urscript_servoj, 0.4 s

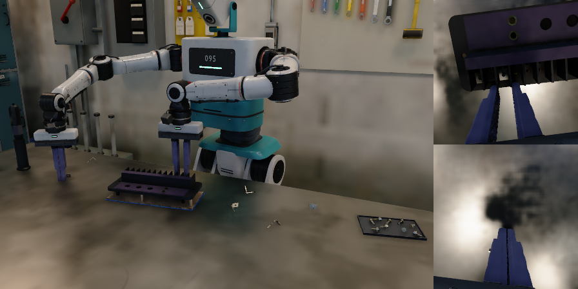R joints 85 35 -104 57 -85 74 -20, 590 -310 12, 0 0 -100, 68 -73 0, 0. L joints 85 28 -95 104 -96 84 98, 422 86 62, 0 0 -100, 37 -93 0, 19. Torso joints 315. Base. Camera 1260 807 495, -78 -55 -29, -57 82 0
servoj([1.4824, 0.6049, -1.8077, 0.9989, -1.4749, 1.2918, -0.3570]) # right
rq_move(255) # right
servoj([1.4805, 0.4952, -1.6524, 1.8144, -1.6795, 1.4666, 1.7069]) # left
rq_move(216) # left
set_torso([0.315])
set_base([0.000, 0.000, 0.0000])

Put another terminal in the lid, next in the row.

servoj([1.5074, 0.6079, -1.8028, 1.0139, -1.4648, 1.3300, -0.3223]) # right
servoj([1.5125, 0.4950, -1.6266, 1.8430, -1.6436, 1.5010, 1.7130]) # left
set_base([0.000, 0.000, -0.0001])
